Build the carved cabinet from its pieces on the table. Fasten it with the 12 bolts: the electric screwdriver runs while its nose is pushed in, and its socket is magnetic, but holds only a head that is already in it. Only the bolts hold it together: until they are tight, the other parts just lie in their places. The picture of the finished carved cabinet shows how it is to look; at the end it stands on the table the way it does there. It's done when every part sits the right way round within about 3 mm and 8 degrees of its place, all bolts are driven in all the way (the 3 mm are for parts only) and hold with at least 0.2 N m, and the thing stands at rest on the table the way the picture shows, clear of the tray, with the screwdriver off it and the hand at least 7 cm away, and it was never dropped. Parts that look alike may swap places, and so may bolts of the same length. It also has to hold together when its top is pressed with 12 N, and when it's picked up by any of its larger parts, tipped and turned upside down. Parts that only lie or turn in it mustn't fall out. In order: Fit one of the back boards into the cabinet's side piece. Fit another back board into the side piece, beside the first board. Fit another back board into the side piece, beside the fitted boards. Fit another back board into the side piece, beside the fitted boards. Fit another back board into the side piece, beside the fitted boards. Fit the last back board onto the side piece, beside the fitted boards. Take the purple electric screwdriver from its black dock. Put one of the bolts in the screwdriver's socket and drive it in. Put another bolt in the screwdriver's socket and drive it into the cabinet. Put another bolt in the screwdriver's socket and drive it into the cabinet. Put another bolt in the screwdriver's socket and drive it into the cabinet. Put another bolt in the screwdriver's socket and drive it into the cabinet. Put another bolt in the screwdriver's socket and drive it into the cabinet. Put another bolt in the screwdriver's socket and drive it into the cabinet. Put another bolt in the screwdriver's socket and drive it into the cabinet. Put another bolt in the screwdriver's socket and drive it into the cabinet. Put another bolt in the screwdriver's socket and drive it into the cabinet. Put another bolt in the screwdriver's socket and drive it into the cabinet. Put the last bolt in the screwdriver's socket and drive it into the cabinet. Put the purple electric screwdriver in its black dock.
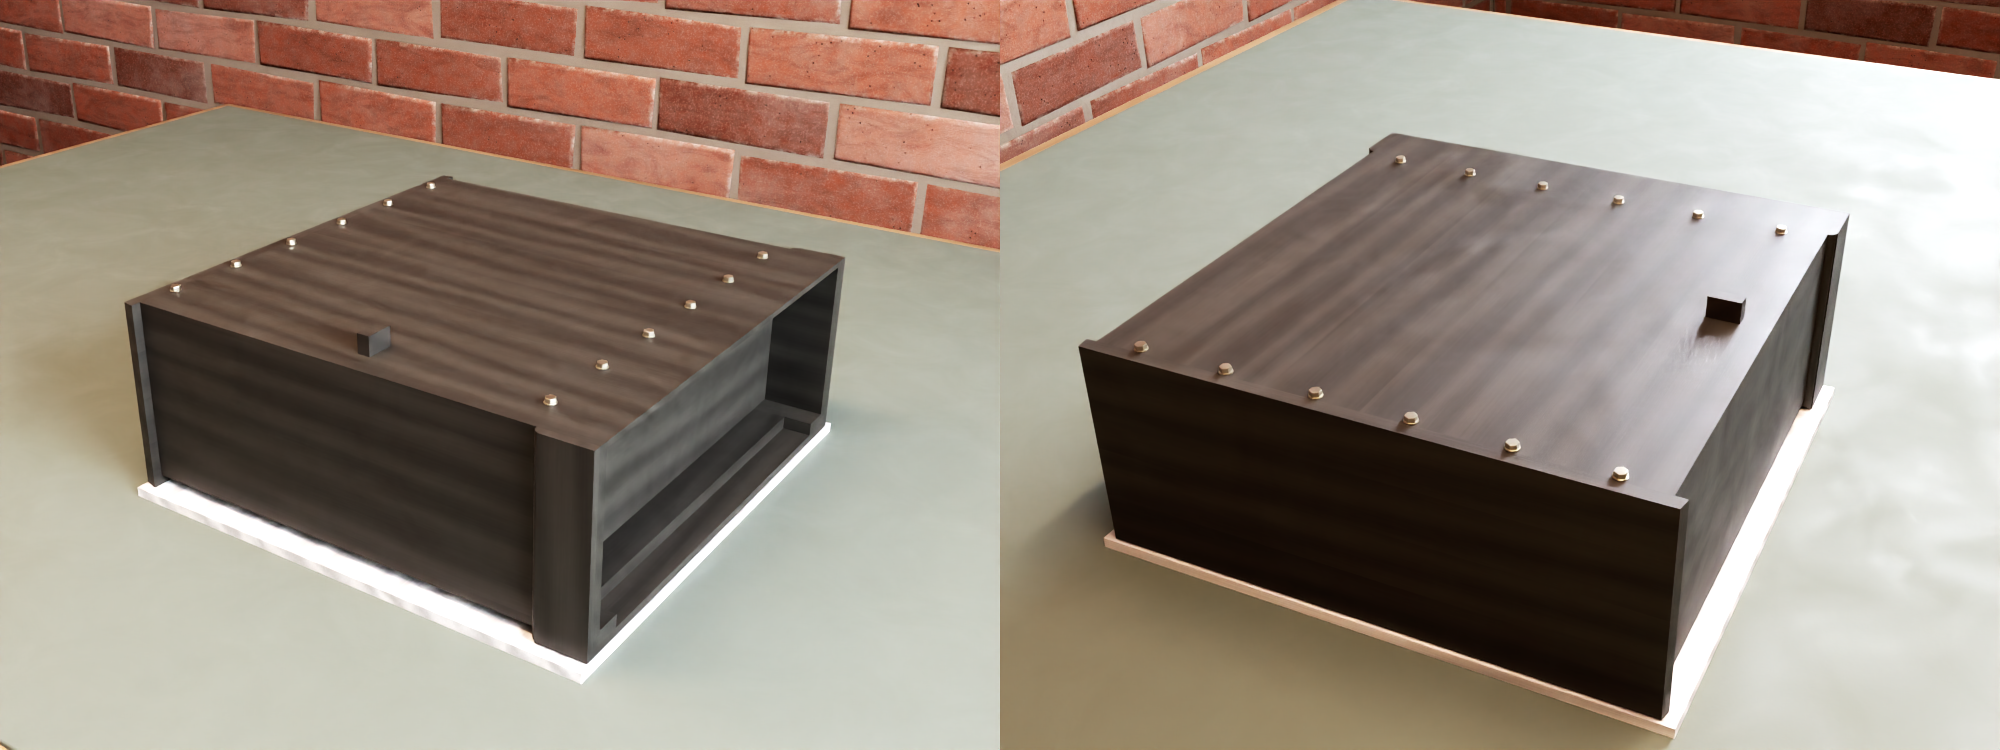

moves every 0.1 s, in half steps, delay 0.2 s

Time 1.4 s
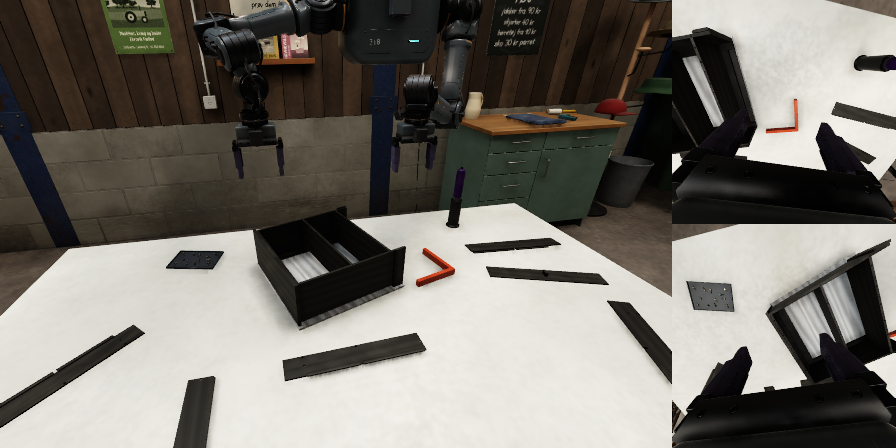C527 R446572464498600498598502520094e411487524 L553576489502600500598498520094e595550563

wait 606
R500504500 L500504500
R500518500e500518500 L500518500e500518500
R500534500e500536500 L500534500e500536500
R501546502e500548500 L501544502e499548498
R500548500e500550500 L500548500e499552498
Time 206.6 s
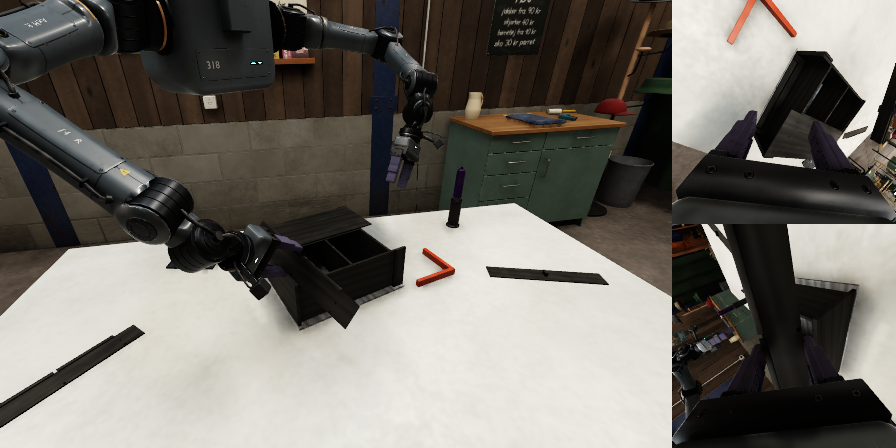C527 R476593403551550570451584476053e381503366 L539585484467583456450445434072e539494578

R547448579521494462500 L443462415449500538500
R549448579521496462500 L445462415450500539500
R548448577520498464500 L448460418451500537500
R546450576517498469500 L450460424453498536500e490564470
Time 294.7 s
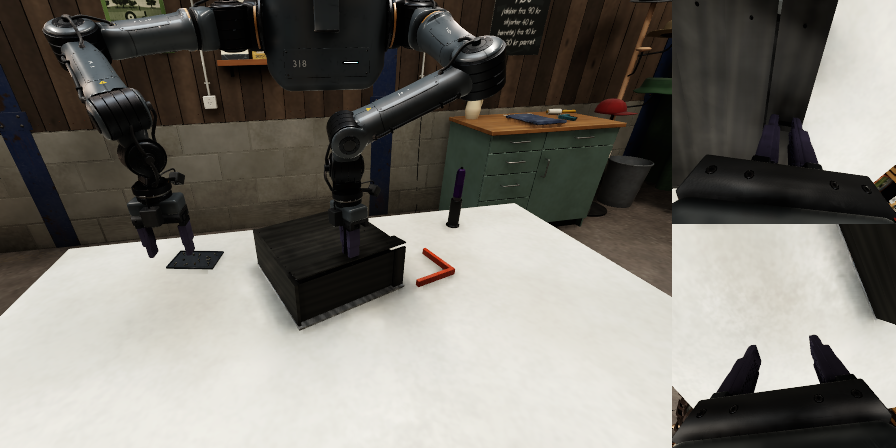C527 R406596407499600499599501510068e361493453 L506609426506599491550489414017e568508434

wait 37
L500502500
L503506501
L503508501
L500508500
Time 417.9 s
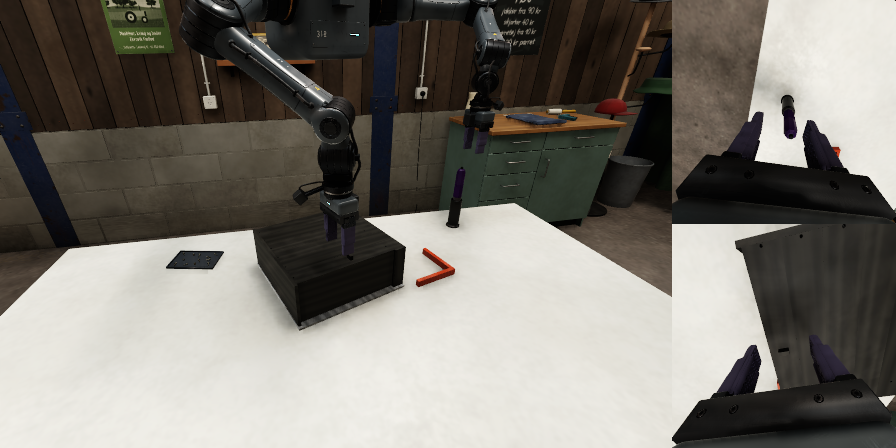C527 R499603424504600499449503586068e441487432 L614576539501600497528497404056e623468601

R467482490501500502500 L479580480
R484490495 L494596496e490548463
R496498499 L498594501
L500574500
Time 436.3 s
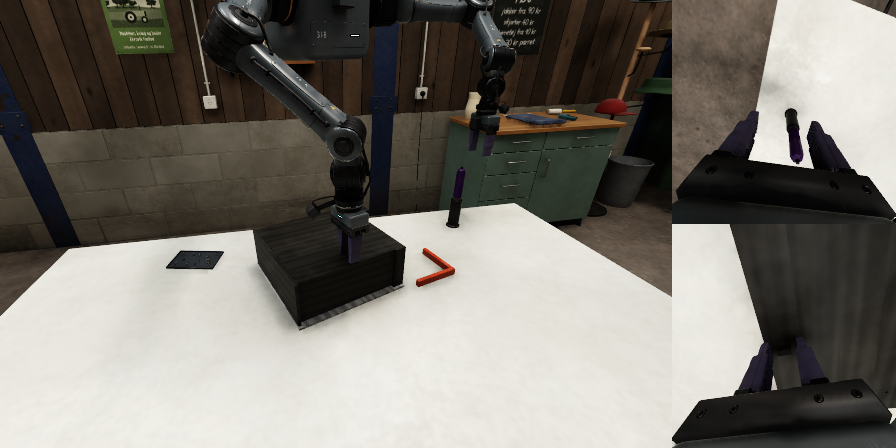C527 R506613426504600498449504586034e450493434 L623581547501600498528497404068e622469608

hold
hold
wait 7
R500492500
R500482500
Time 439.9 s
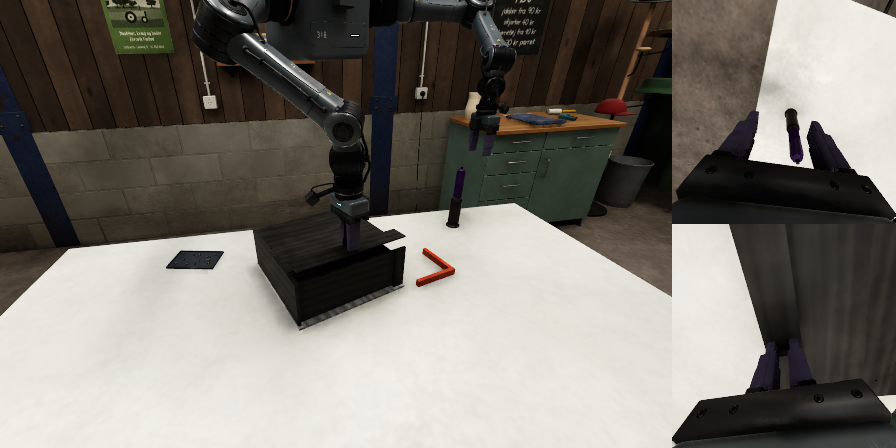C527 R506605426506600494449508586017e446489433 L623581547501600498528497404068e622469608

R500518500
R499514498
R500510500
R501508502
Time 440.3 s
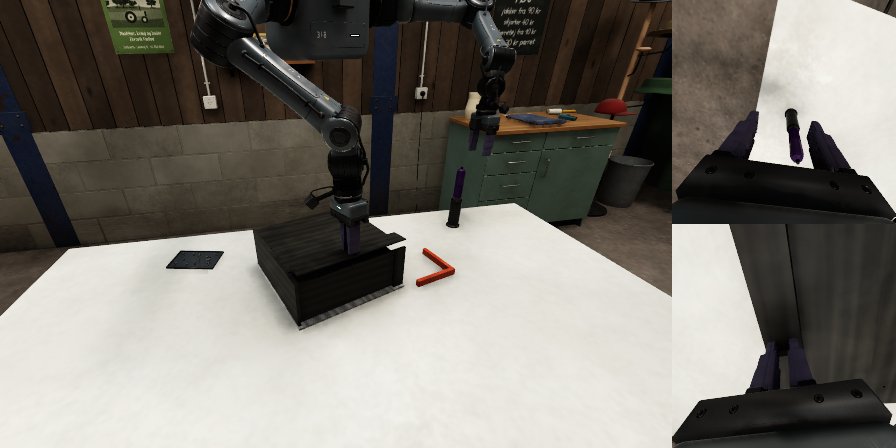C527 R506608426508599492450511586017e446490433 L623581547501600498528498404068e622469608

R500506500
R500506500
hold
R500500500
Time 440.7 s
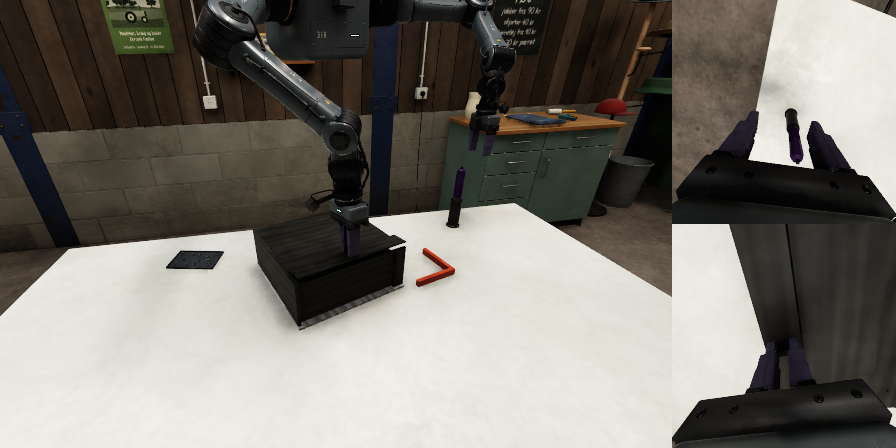C527 R506610426508599492449511586017e446491434 L623581547501600498528497404068e622469608

hold
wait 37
R500504500
R500508500497500499500
R500508500
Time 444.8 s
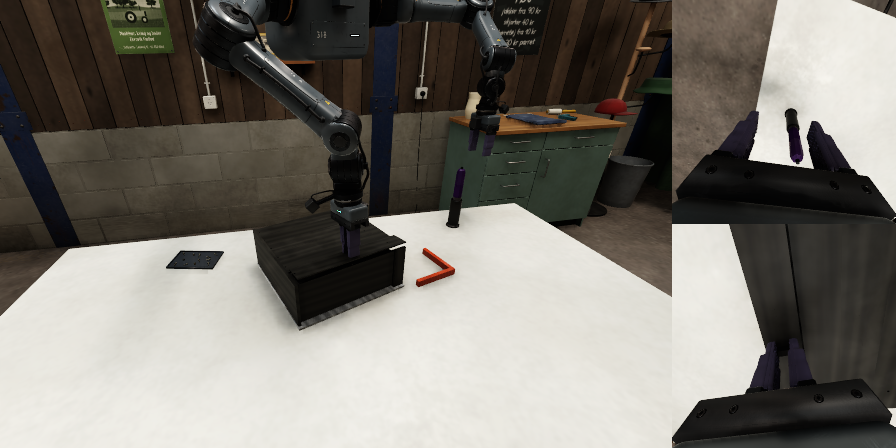C527 R506610426508599492449511586017e446492434 L623581547501600498528497404068e622469608

R500506500
R501506497
R500504500
R498502501
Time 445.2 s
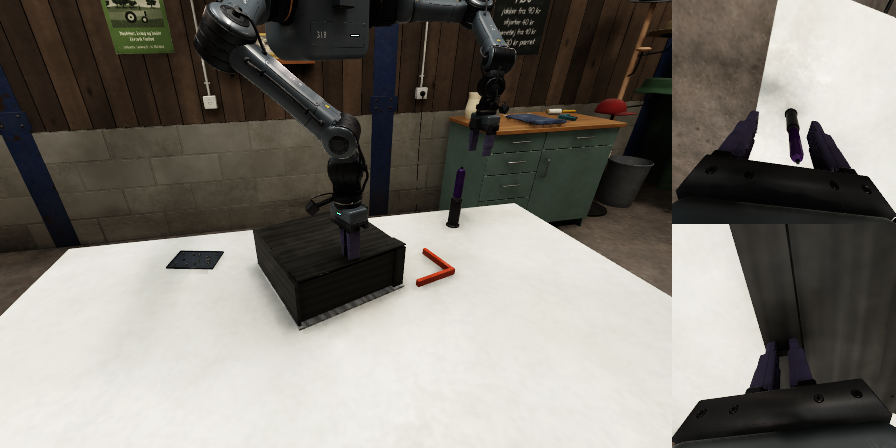C527 R507612426508599491450512585017e446492434 L623581547501600498528497404068e622469608

hold
R496500501
R494500502
R494500502
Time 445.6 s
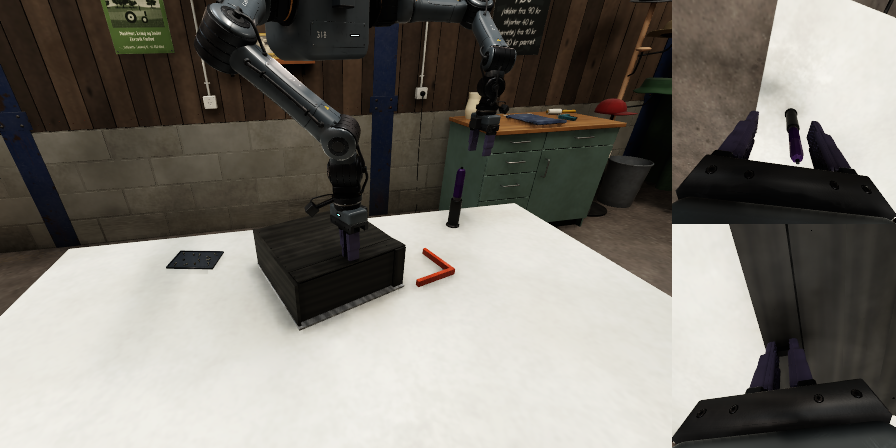C527 R506612426508599491450512585017e447493434 L623581547501600498528497404068e622469608

R496500501
R496500501503500501500
R496502501508500504500
R496504501510500505500
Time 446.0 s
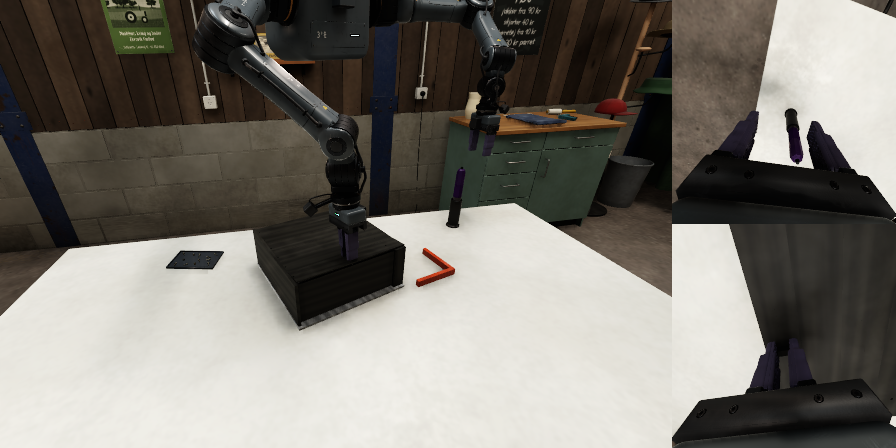C527 R506612426509599490450513585017e446493434 L623581547501600498528497404068e622469608

R498504501508500506500
R500504500506500504500e519498500
R500504500505500503500
hold
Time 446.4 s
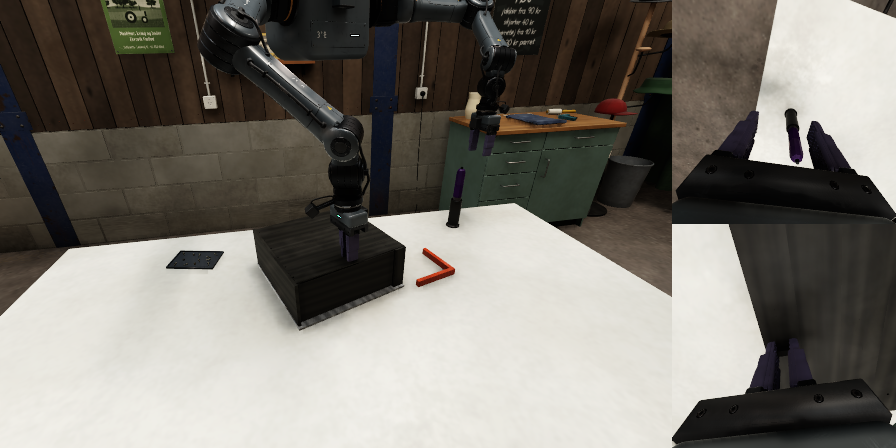C527 R506613426505600496449506586017e448493434 L623581547501600498528497404068e622469608

R500502500
L500500500
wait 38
R500502500500500500514
R500500500500500500513
hold
hold
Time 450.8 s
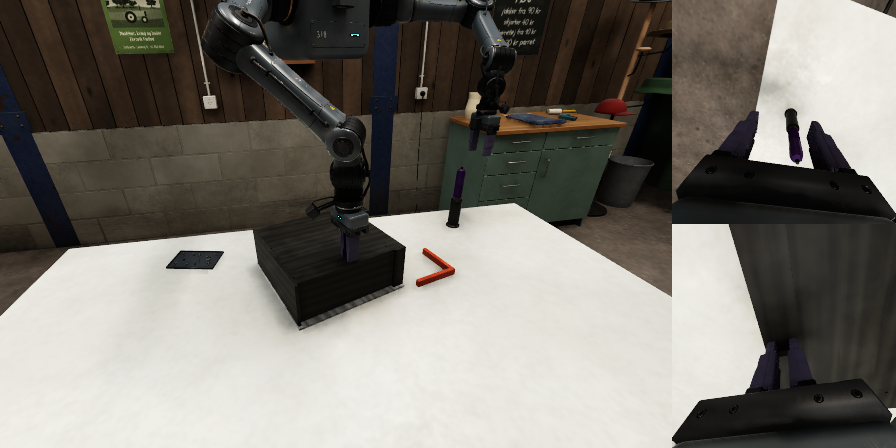C527 R506613426504600499449503586017e450493434 L623581547501600498528497404068e622468608

hold
hold
hold
hold
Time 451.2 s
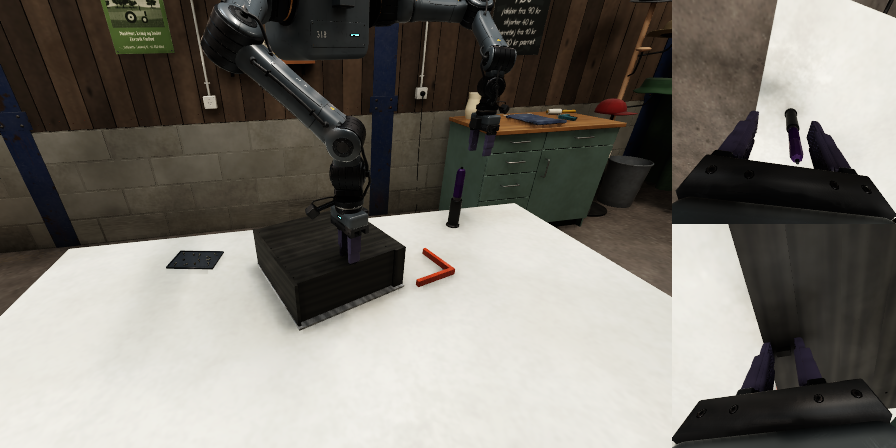C527 R506613426504600498449504586030e450493434 L623581547501600498528497404068e622468608

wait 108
R497490499500500500538 L494498494500500500488
R495472497 L482492483
R481458494 L464484467
R458452486501500502500 L450476455
R443452481 L440480446
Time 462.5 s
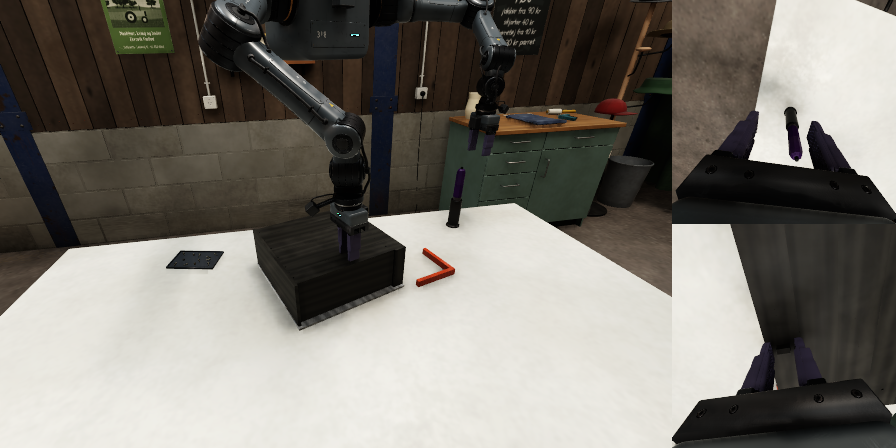C527 R505610426504600498449504586030e448491434 L622580545501600498528498404068e622468607

R441458479503500501500 L432492440
R448468481 L442520450
R462476485 L467562471e494530443
R477486493 L488590489
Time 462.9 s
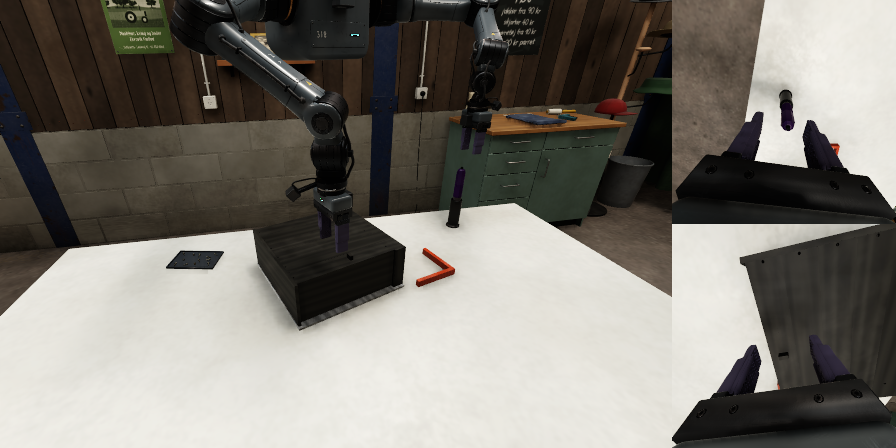C527 R494600422504600499449503586068e436484432 L609576534501600498528497404056e623469596

L497598499
R498500501 L501588502
L501564502
L501542502
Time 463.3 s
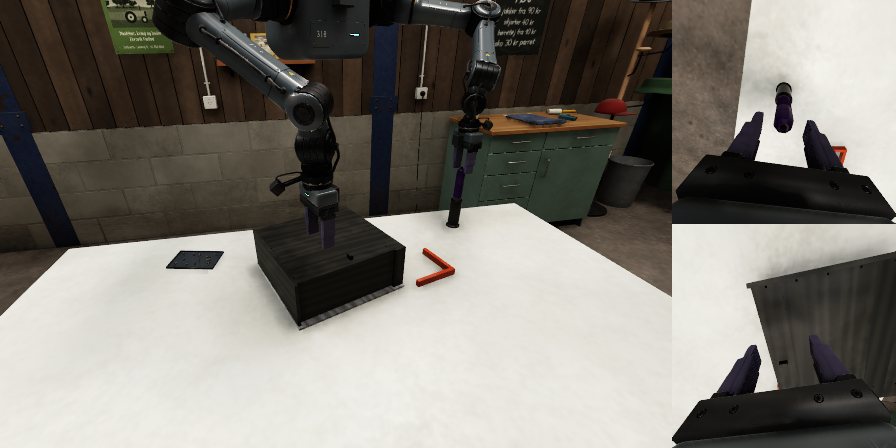C527 R488596420503600499449502586068e430481433 L604594530501600498528498404056e621478585

L500528500
L500520500
L500514500
L500510500
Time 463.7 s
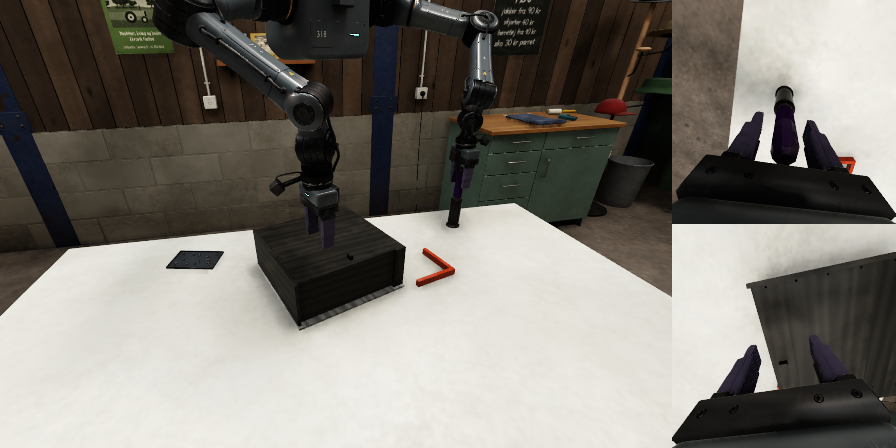C527 R488596420503600499449502586068e430481433 L604605530501600498528498404056e619485583

L500508500
L500508500
L500506500
L500504500e499498492
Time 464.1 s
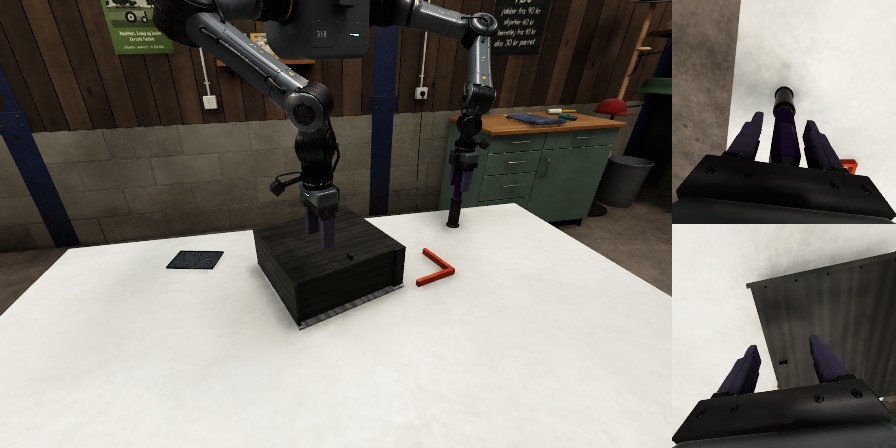C527 R488596420503600499449502586068e430481433 L604607530501600498528498404056e619486582

hold
hold
hold
L500500500
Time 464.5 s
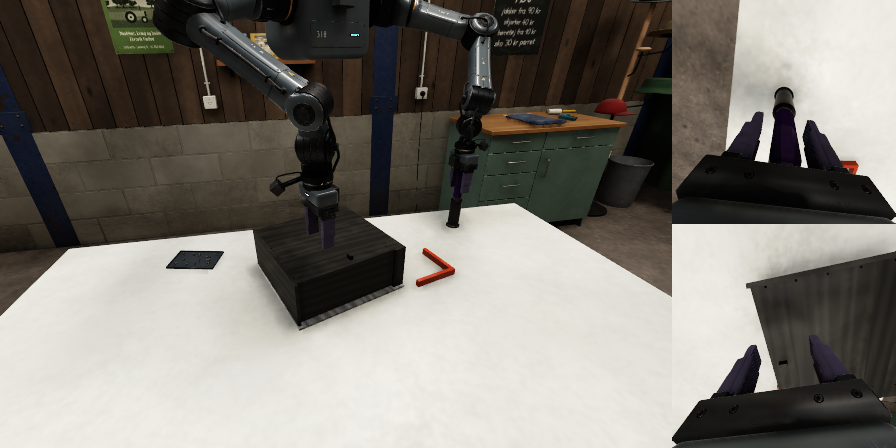C527 R488597420503600499449502586068e430481433 L604608530501600498528498404056e619486581

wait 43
L500500500500500500460
L500500500500500500460
L500500500500500500460
hold
L500500500500500500460
L500500500500500500472
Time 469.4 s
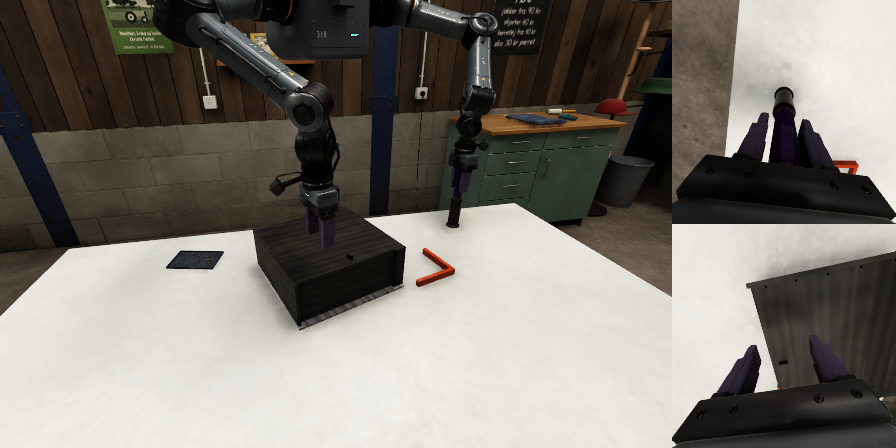C527 R488596420503600499449502586068e430481433 L604608530501600498528498404035e619486581

hold
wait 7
L500484500
L500464500
L502440499
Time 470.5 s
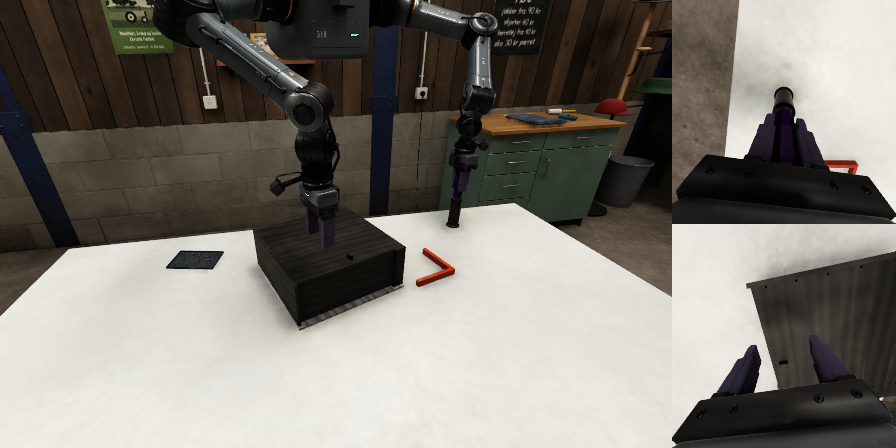C527 R488596420503600499449502586068e430481433 L604608530501600498528497404027e619486581

L502424499
L502412499
L502404499e511446520
Re506494498 L501406497
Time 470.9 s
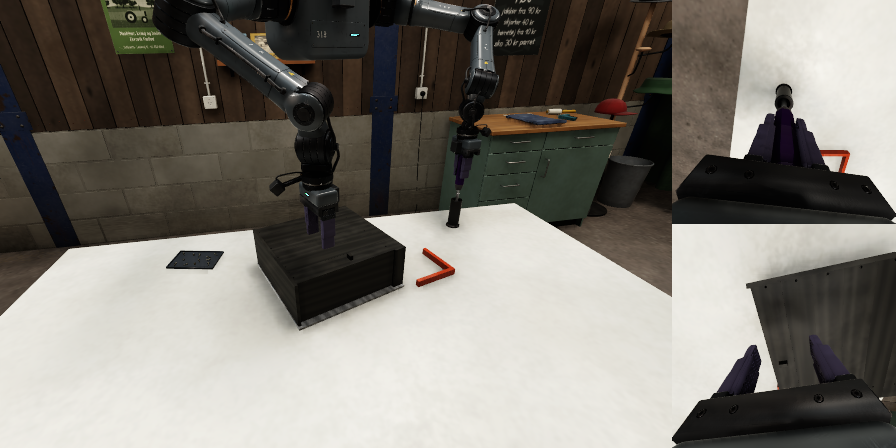C527 R488596420503600499449502586068e430481433 L604596530501600497528497404027e621480585

L501414497
L499432498
L498448501
L500468500
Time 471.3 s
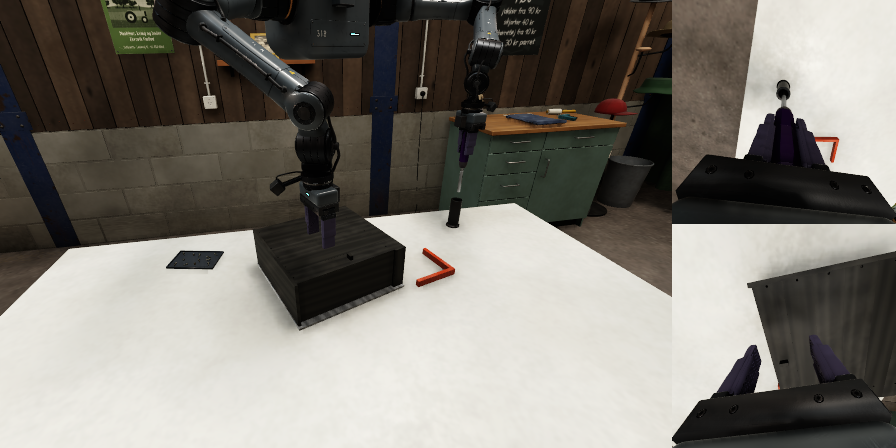C527 R489596420503600499449502586068e431480432 L604574529501600497528497404027e623468590

L501488497
hold
hold
hold
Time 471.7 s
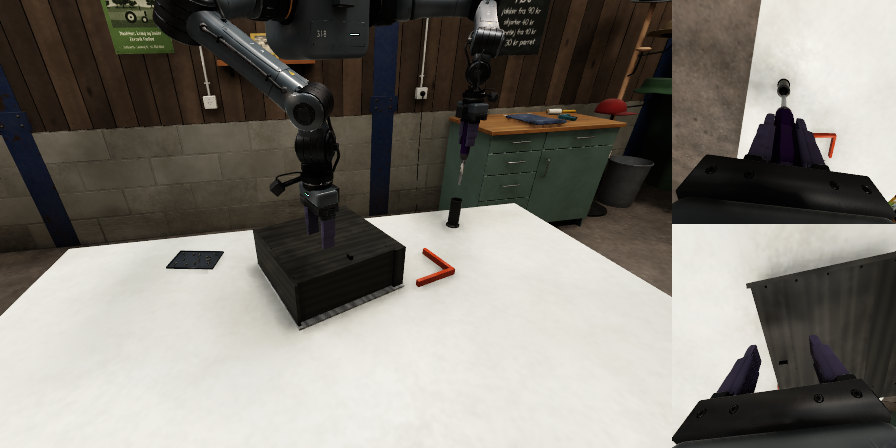C527 R488596420503600499449502586068e431481432 L604569530501600498528498404027e623465592

B499498498
B498491494
B495481488
B492472482
B489463476
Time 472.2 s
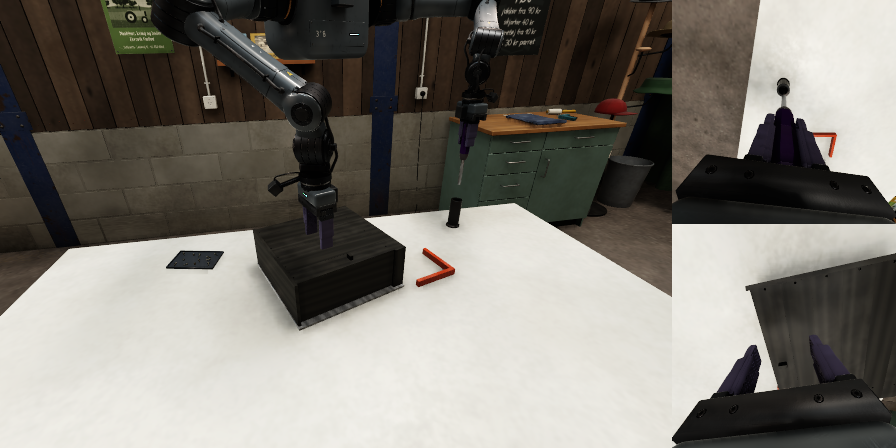C527 R486597420503600499450502587068e428481432 L603569528501600498528498404027e622465590

B487456471
B485449467
B483444463
B481441460
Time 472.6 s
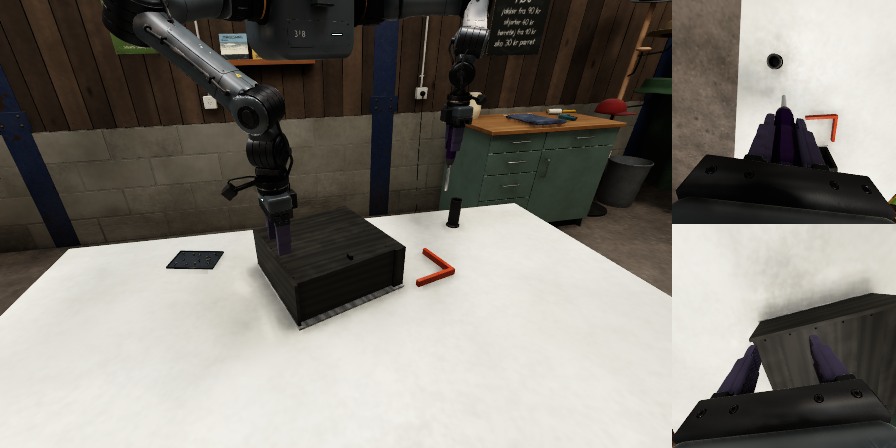C527 R461597413503600499456502590068e404481430 L585569513501600498521498402027e608465574

B481439459
B481437459
B481438459
L500498500 B481440460
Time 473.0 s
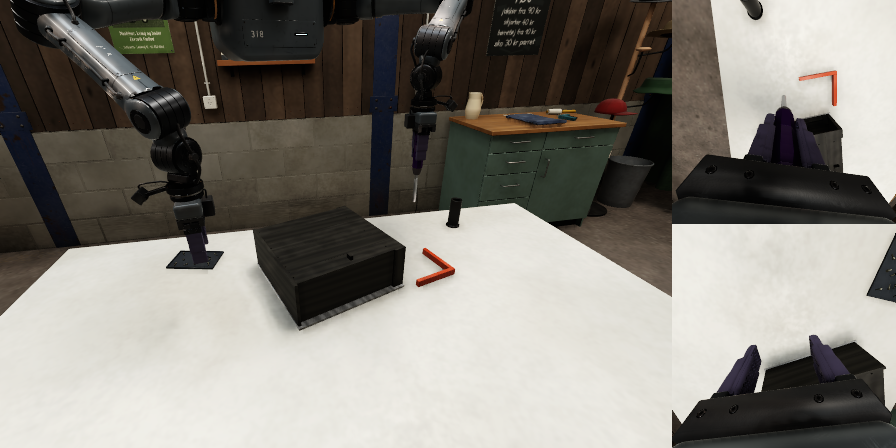C527 R423596407503600499466502594068e363481430 L557569493500600498510498401027e583465547

B482443462
B484448465
B486454469
B489462475
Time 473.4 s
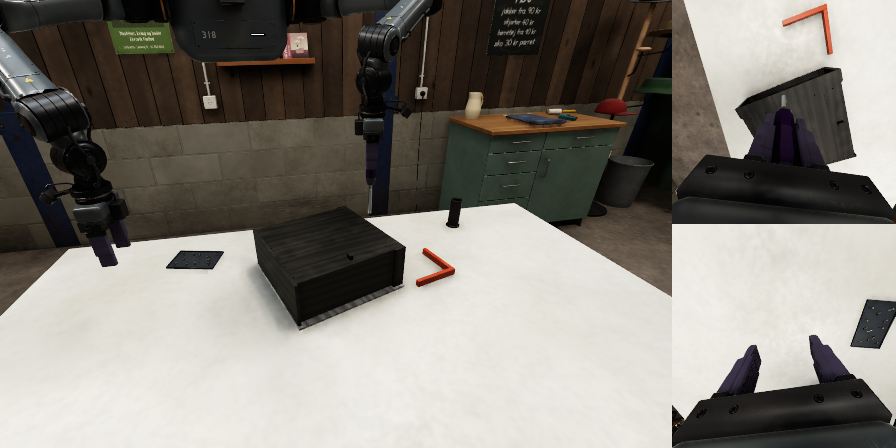C527 R372596405503600498480502598068e321481435 L517569471500600498496498400027e555465524

B491470480
B494479486
B497488492
hold
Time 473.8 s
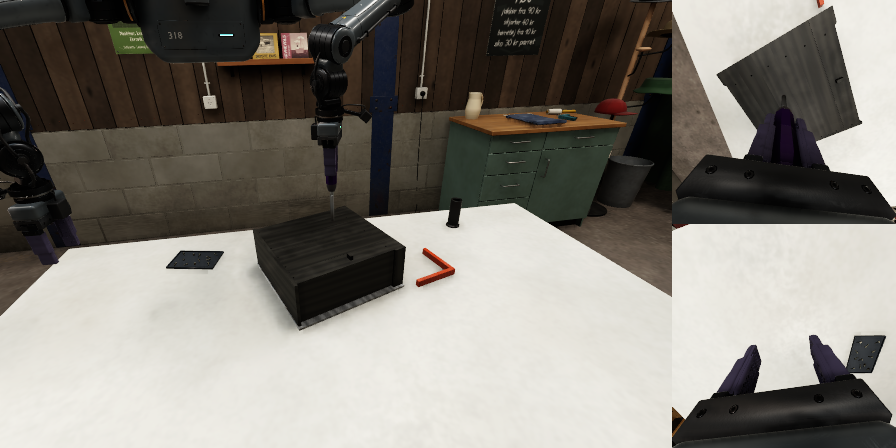C527 R342596407503600498488502599068e294481441 L492569461500600498488498401027e534465511

hold
hold
hold
hold
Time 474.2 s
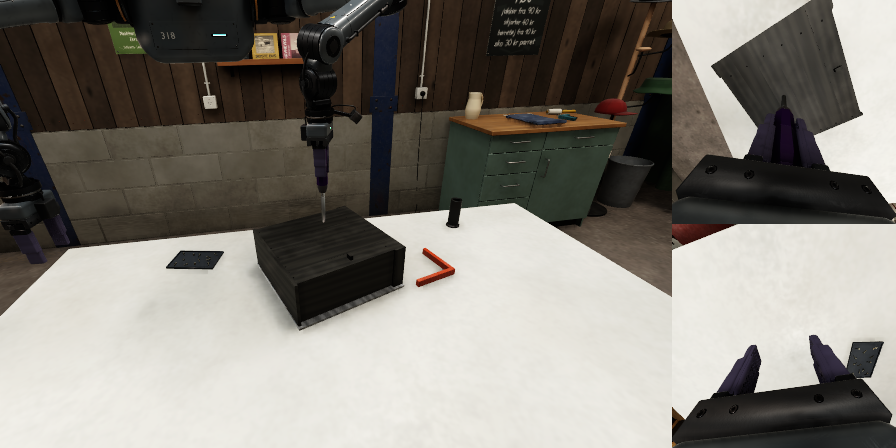C527 R338597407503600498489502599068e290481442 L488569460500600498487498401027e531465509

hold
hold
hold
hold
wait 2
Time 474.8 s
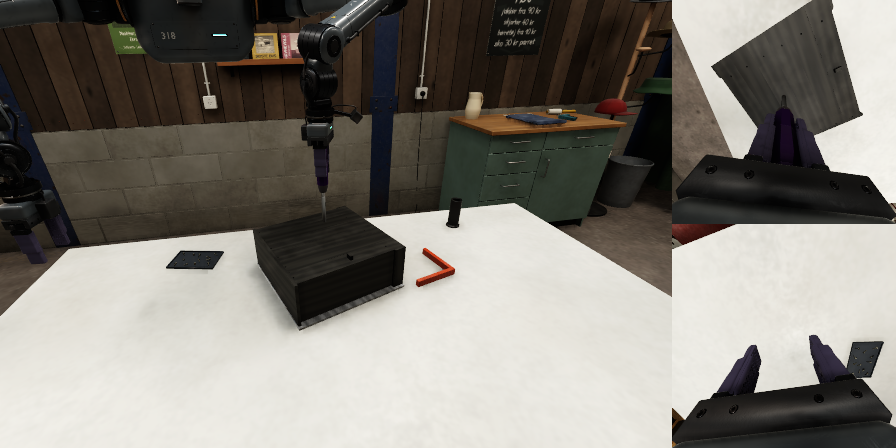C527 R338596407503600498489502599068e290481442 L488569460500600498487497401027e531465509

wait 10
R504502505
R511512520500502500500
R519522538503508501500
R529532558506518504500
R538540572507528508460
R541546581508536510460
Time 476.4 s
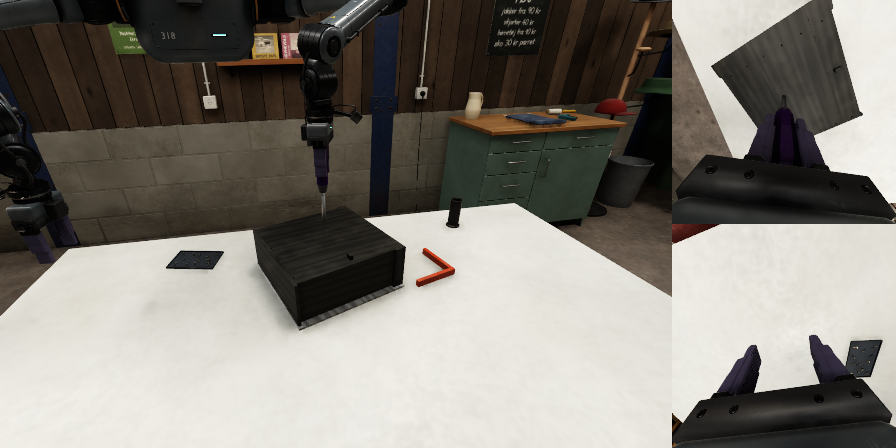C527 R339598410502600498491502600068e291482442 L488569460500600498487497401027e531465509

R542548585508540512460
R540546586508542512500
R542546585508542512500e553548493
R543548587509542514467
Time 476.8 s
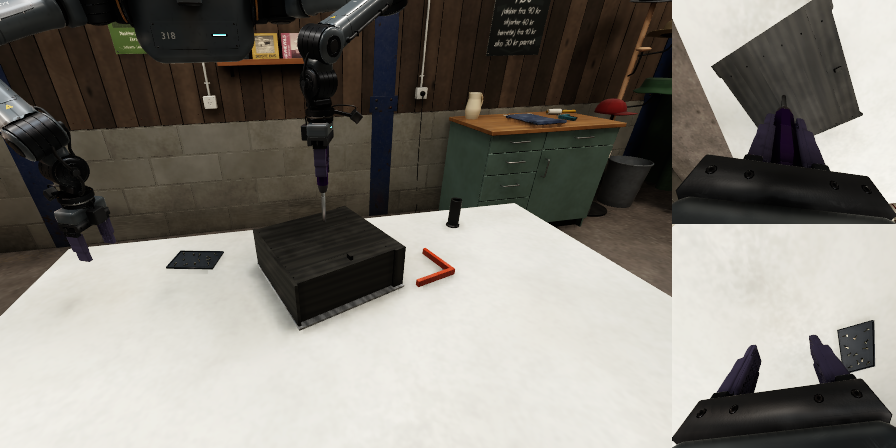C527 R348609430495600505518496598067e299492440 L488569460500600498487498401027e531465509

R545548586507542517500
R544548589506540517500
R543548587506540517500
R542548585504540518500
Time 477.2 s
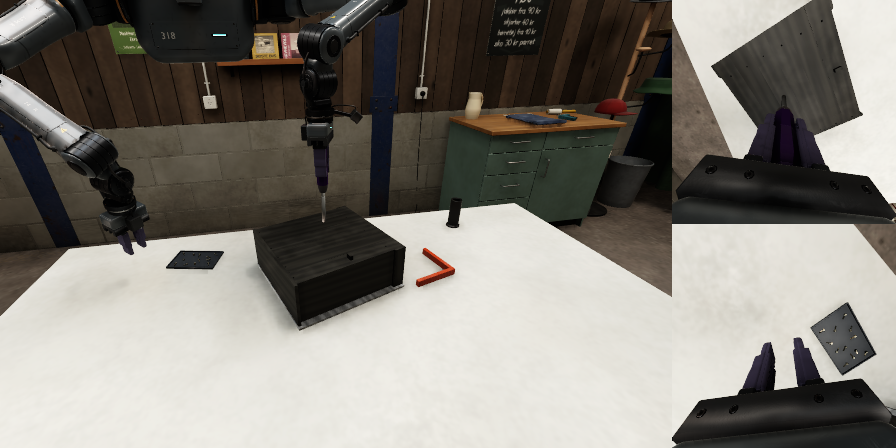C527 R357620449487598514549495587028e311504440 L488569460500600498486498401027e531465509

R541548581503534516500
R537548568501522510500
R526544548500512506500
R512538525e530522515
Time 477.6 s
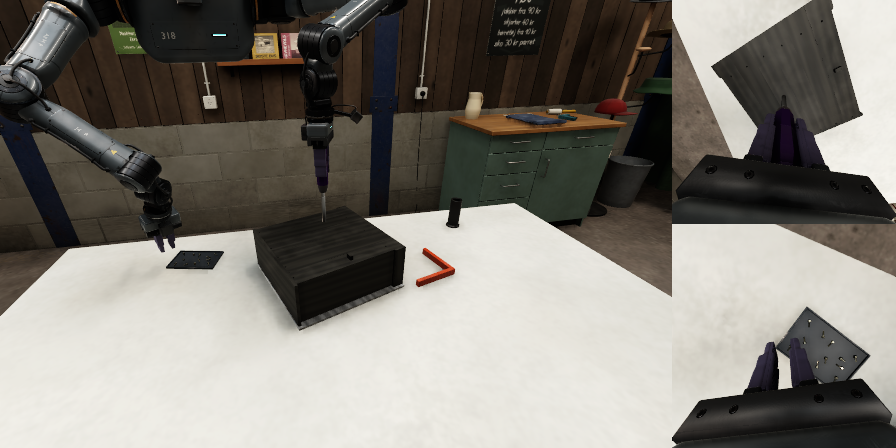C527 R366630469479595522573500569020e325518446 L488569460500600498486498401027e531465509

R504530507
R500514500
hold
hold
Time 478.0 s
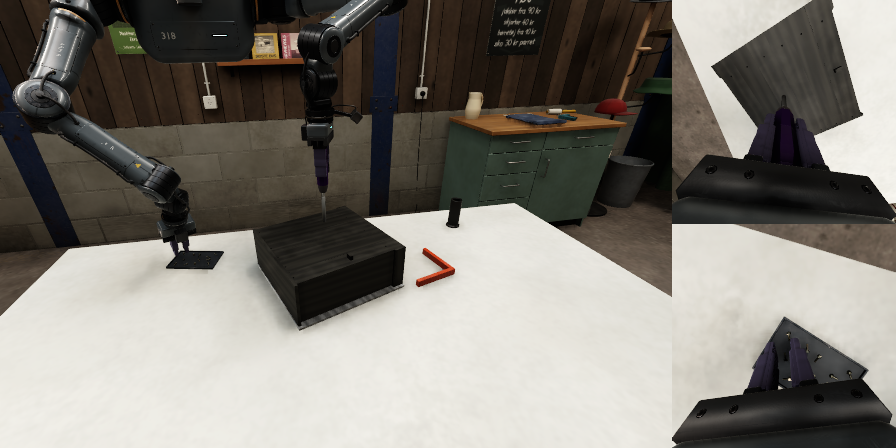C527 R370639476477595523576503565020e332524450 L488569460500600498486498401027e531465509

R501500497
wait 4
R500500500500500500491
R499502498
R499504498500502500500
R499506498
